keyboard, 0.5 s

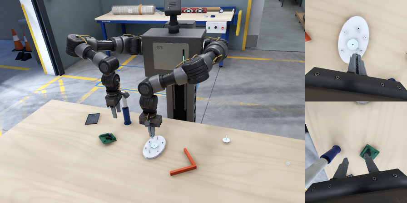R -255 714 1065, 0 100 0, -23 0 -97, 48. L -63 792 959, 0 100 0, -93 0 37, 3. Base. Camera 865, -4 52 85, 100 7 0

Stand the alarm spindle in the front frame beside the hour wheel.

L> a6 f13 s5 e1 x3
